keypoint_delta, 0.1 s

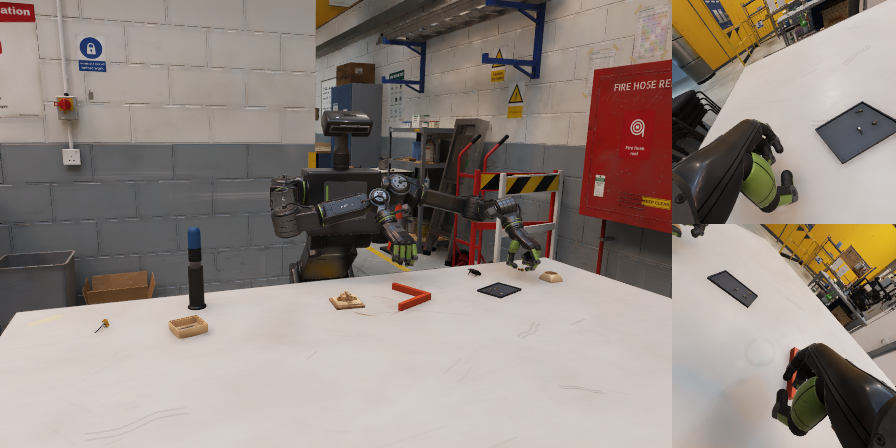R 209 412 1445, 0 100 -9, 56 -7 -82, 5, tips 18 32 107, 18 62 108, 6 43 74, -10 40 66, -22 39 60. L 584 433 1485, -15 97 -17, -60 5 80, 15, tips 17 -26 107, 17 -68 108, 6 -44 74, -10 -40 66, -21 -39 60. Base. Camera 468, 0 19 98, 100 -1 0

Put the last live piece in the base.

R500500500t500500500i500500500m500500500r500500499l500501499 L499500500498499504503499496t500500500i499500500m500500500r500500499l500500500 B465513546
